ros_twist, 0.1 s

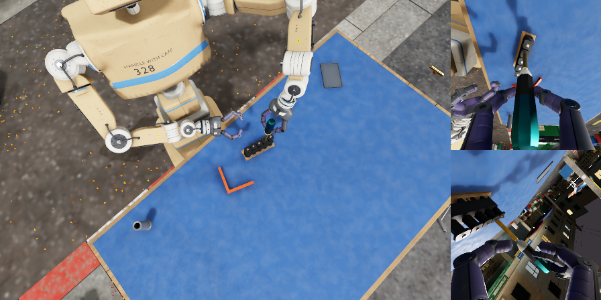R 385 195 180, 35 92 -18, -57 36 74, 40, tips 0 -29 130, 0 28 131. L 471 268 243, 12 -35 -93, 93 36 -1, 23, tips 0 19 145, 0 -21 146. Base. Camera 715 -10 1136, -27 8 -96, 46 88 -5

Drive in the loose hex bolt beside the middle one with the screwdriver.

right_twist: {linear: {x: 0.000, y: 0.000, z: 0.000}, angular: {x: 0.00, y: 0.00, z: 0.00}}
right_gripper: {position: 0.040}
right_thumb: {thumb_x: 0.000, thumb_y: 0.000, thumb_z: 0.000}
right_index: {index_x: 0.000, index_y: 0.000, index_z: 0.000}
left_twist: {linear: {x: 0.002, y: -0.001, z: -0.008}, angular: {x: 0.00, y: 0.00, z: 0.00}}
left_gripper: {position: 0.008}
left_thumb: {thumb_x: 0.000, thumb_y: 0.000, thumb_z: 0.000}
left_index: {index_x: 0.000, index_y: 0.000, index_z: 0.000}
cmd_vel: {linear: {x: 0.000, y: 0.000}, angular: {z: 0.00}}
